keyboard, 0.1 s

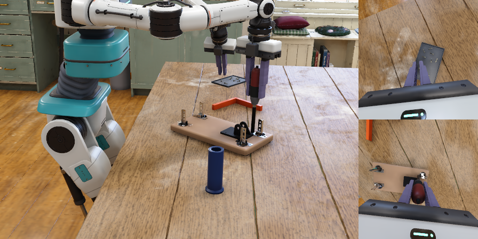R 238 462 1409, 1 100 1, 76 0 -65, 33. L 195 574 2044, 14 91 40, 94 0 -34, 9. Base. Camera 619, 0 36 93, 100 -1 0

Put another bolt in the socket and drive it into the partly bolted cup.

R> x33
